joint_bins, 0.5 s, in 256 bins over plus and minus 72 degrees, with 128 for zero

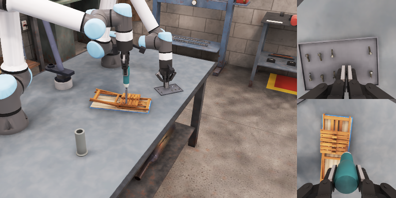R joints 29 6 102 111 89 3, 456 -44 232, 3 3 -100, 43 -90 -2, 34. L joints -2 15 129 153 82 -45, 542 270 35, 15 -14 -98, -68 -73 0, 2. Camera 1077 -1069 772, -38 78 -51, 89 45 3

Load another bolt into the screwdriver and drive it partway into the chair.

128 128 129 129 128 128 0 130 122 111 92 124 149 0
